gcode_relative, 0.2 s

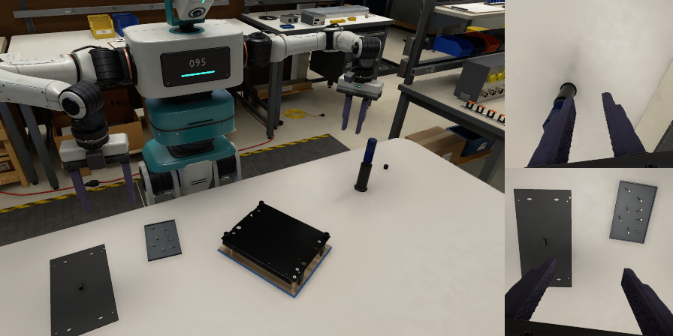R 381 -312 247, 0 0 -100, 13 99 0, 88. L 327 457 253, 0 0 -100, -86 -51 0, 36. Base. Camera 1088 -300 782, -73 38 -57, 44 90 2

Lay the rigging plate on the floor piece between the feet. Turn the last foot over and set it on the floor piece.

T1 G91 G1 X0.7 Y-10.8 Z-15.8 A0.0 B0.1 C-7.9 S52.1
T2 G91 G1 X-2.9 Y38.1 Z-7.5
